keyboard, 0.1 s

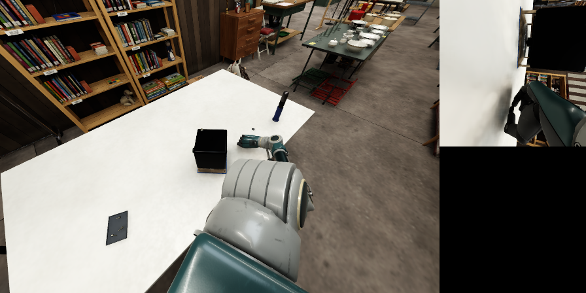R 145 706 586, -20 61 77, -98 -7 -20, 6, tips 17 30 106, 18 59 108, 6 43 70, -10 41 63, -22 39 57. Base. Head -64 52. Camera 715, 0 79 61, 100 0 0

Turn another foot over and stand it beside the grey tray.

> d1 r5 x2
